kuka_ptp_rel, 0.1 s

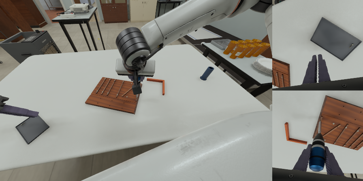R joints 124 27 -115 123 -99 82 -62, 461 -147 180, 49 -23 -84, 42 91 0, 38. L joints 49 61 -37 83 88 -93 0, 499 381 74, 9 -35 -93, 24 92 -32, 5. Torso joints 287. Base. Head -20 50. Camera 143 -26 492, 60 -22 -77, -34 -94 0

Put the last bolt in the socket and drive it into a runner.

R: GRIP(27.4)
L: PTP_REL {A1 1.28, A2 -0.36, A3 -0.91, A4 -1.10, A5 -1.89, A6 -1.06, A7 -4.17}
L: GRIP(0.4)
